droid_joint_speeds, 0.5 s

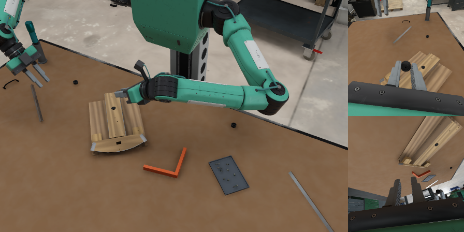R joints 123 46 -130 87 -27 61 -61, 647 -224 250, 0 64 -77, -97 17 15, 22. L joints 71 47 -64 108 -62 54 -57, 561 61 247, 0 -88 -47, -96 13 -24, 21. Torso joints 543. Base. Camera 1224 631 1034, -60 -33 -73, -47 88 0

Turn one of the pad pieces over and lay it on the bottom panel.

[-0.26, 0.07, 0.18, -0.02, -1.07, 0.29, 0.76, 0.80, 0.32, -0.17, -0.47, 0.03, -0.69, 0.64, -0.13, 0.86, 0.002, 0.000, 0.000, 0.000]
